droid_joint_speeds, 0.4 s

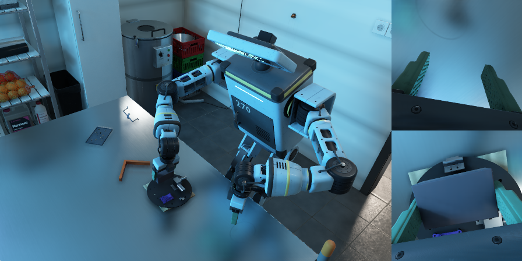R joints 101 13 -99 73 77 -90 -25, 540 -102 78, -1 -25 -97, -100 4 0, 87. L joints 104 57 -91 105 84 -84 -11, 479 300 152, 0 -1 -100, 86 50 -1, 69. Torso joints 446. Base. Camera 1125 766 1113, -53 -60 -60, -77 63 5

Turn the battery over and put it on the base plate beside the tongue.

[-0.09, -0.03, -0.03, -0.06, -0.08, 0.09, 0.00, 0.30, 0.00, 0.00, 0.00, 0.00, 0.00, 0.00, 0.00, 0.37, 0.000, 0.000, 0.000, 0.000]
